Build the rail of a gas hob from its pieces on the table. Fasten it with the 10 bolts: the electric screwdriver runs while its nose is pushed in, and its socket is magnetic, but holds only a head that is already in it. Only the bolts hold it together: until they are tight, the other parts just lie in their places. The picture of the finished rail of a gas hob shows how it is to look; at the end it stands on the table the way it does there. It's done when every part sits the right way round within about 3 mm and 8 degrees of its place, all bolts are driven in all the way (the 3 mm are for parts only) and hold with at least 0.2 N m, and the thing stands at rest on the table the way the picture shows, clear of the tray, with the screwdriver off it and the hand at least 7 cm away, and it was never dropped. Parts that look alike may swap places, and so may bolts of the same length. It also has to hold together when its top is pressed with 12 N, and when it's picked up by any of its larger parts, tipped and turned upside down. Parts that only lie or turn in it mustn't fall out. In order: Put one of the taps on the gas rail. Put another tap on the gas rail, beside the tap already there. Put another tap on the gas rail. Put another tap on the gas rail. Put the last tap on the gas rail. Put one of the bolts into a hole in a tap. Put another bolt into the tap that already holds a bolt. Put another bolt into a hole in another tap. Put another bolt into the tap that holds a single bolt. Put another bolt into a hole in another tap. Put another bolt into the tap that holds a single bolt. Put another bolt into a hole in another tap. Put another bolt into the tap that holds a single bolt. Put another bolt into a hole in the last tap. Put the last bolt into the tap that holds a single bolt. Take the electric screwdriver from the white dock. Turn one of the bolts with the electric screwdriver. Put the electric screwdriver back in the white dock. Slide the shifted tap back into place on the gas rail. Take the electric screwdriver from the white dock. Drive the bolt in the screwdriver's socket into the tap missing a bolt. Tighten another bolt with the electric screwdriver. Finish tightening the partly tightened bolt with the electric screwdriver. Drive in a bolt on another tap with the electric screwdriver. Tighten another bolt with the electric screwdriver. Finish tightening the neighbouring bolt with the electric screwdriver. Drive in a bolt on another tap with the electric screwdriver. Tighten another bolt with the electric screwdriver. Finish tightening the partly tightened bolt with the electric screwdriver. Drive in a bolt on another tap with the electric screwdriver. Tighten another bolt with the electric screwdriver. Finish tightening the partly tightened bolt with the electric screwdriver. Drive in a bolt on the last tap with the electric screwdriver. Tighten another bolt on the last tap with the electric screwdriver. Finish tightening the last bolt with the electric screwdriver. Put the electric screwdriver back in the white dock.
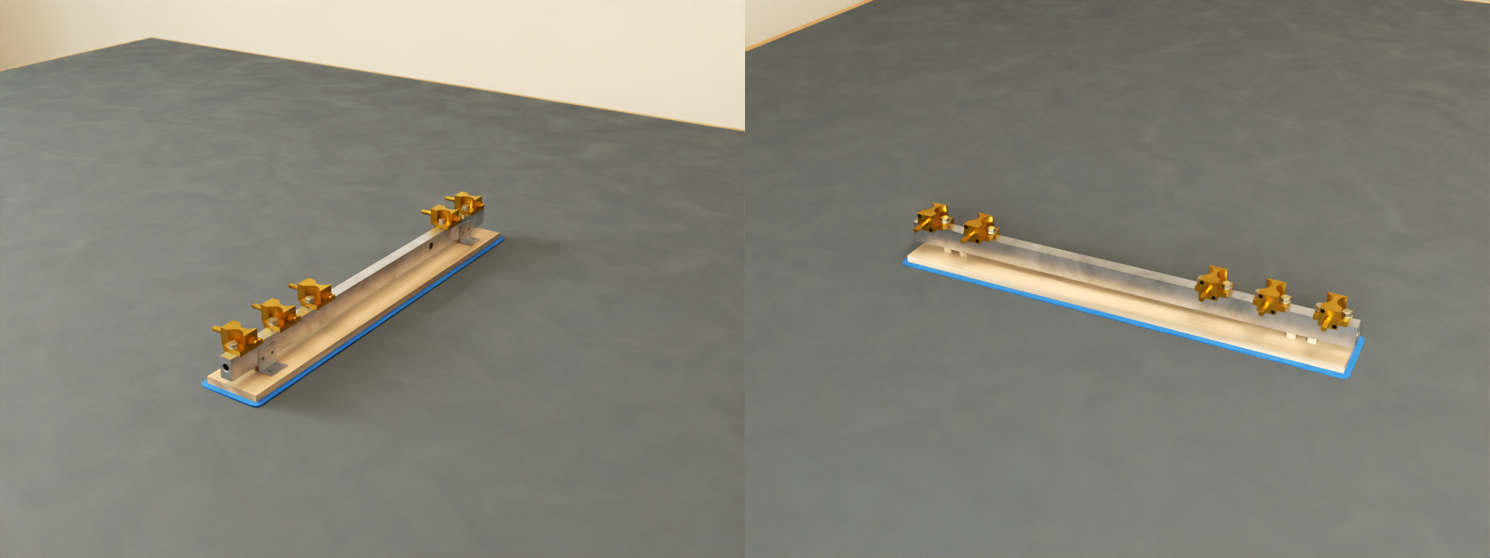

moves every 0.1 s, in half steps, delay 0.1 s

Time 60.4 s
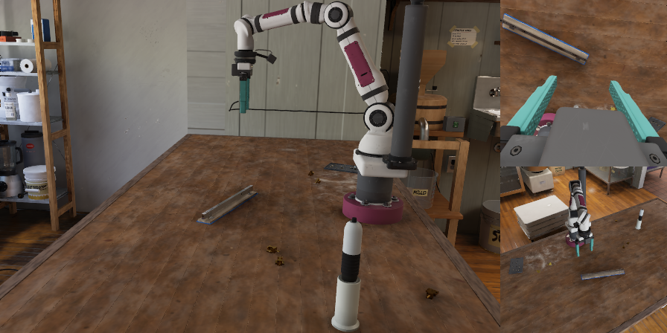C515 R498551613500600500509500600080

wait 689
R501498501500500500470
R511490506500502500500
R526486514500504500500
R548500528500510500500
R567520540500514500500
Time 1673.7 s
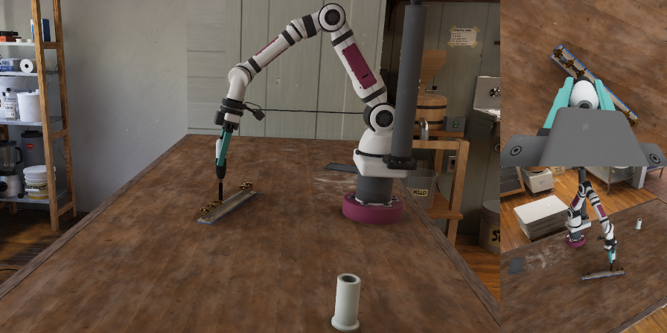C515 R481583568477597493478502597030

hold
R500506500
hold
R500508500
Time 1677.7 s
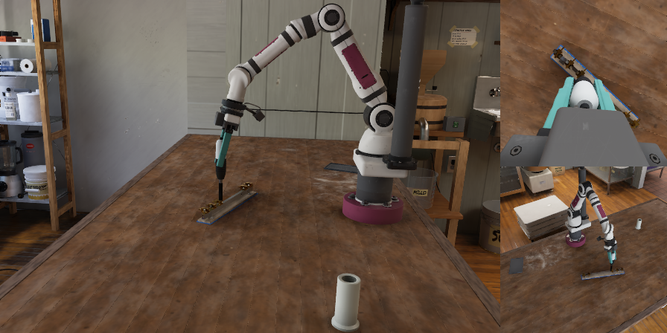C515 R481583568476597492478502597030

R501502499501498499500
R501502499501496499500
R501500501500494500500
R501498501
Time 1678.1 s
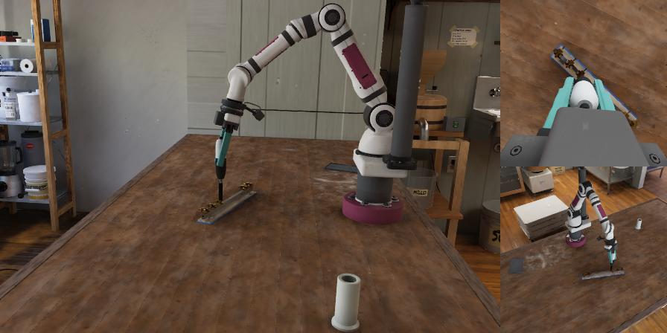C515 R481583567476597492476502597030

R500494500
R501488499
R503484500
hold
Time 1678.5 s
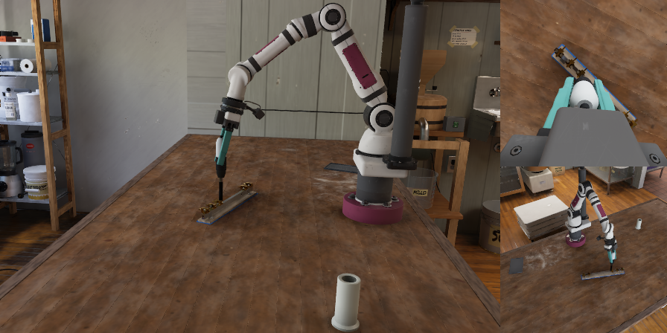C515 R481581567477597492475502597030

hold
hold
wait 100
R497496497
R493488487500498500500
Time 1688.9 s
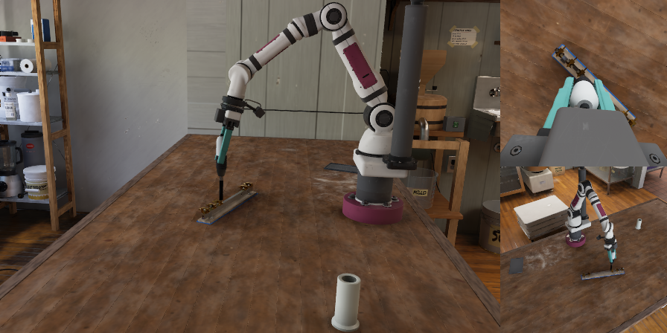C515 R481581567477597492475502597030

R488482478500496500500
R484488468500496500500
R483498466500496500500
R487506473500496500500
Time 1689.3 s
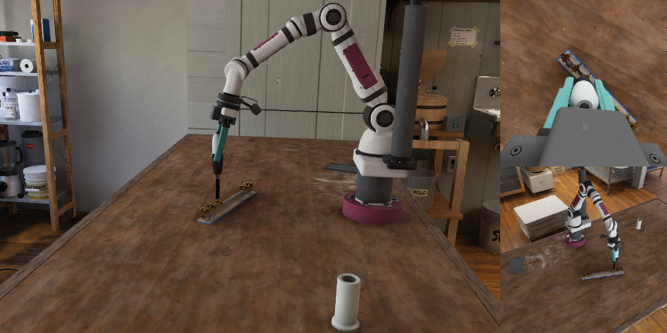C515 R478579562477597492472502596030

R494506483
R499502493
hold
R500500500
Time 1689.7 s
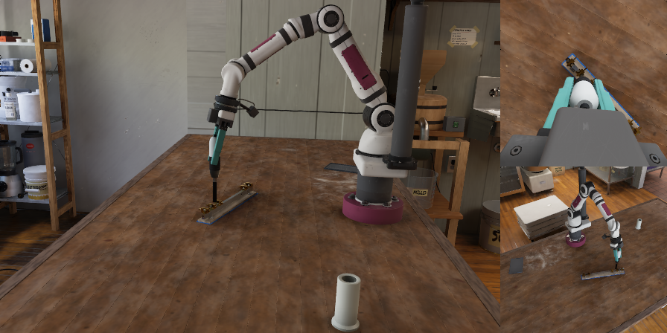C515 R477580559477597491471502596030

hold
hold
R500498500
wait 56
R500502500
R499504499
R500506497
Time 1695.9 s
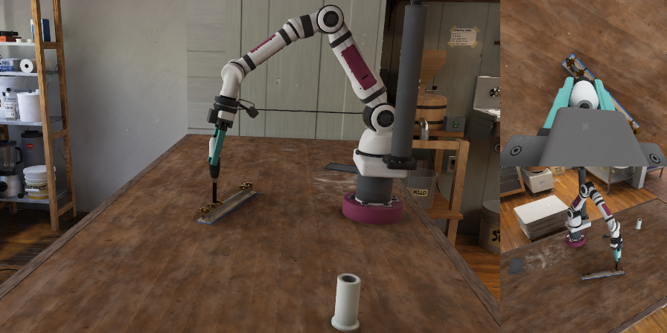C515 R477580559477597491471502596030

R501506499
R501506499
R499504499
R499506499
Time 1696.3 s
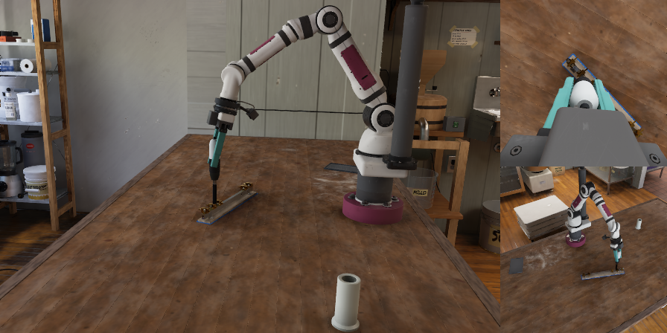C515 R477581559477597491471502596030

hold
hold
hold
hold
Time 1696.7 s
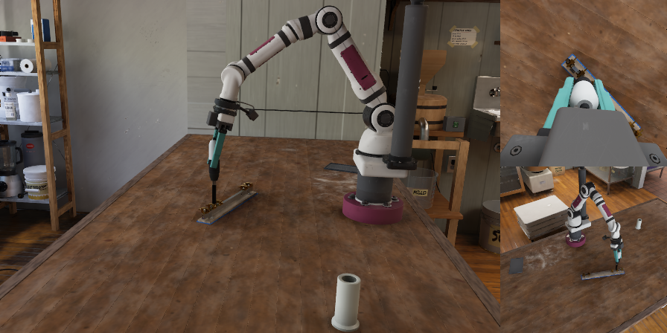C515 R477582559477597492471501596030

hold
hold
hold
R501504499
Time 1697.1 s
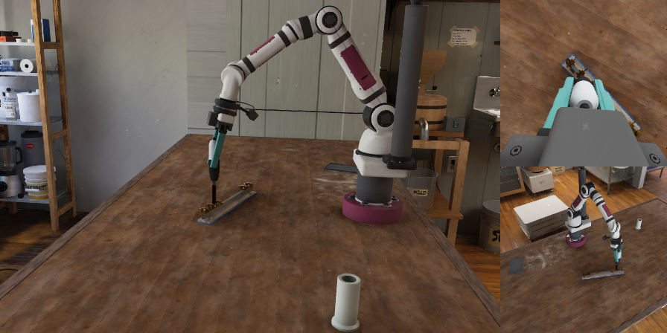C515 R477582559477597492471501596030

hold
hold
hold
hold
